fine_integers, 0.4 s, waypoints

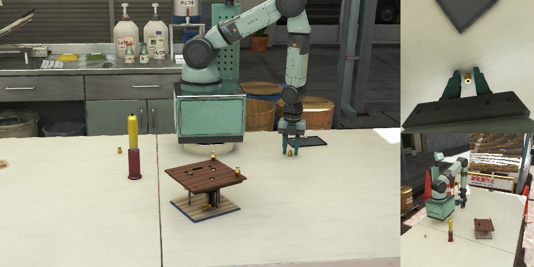R 111 300 18, 0 0 -100, 34 94 0, 32. Camera 1838 -210 707, -94 9 -33, 9 100 1
11120,30040,1792,-5470,-30913,-69,3170

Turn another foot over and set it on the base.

11163,29959,853,-5471,-30917,-67,3118
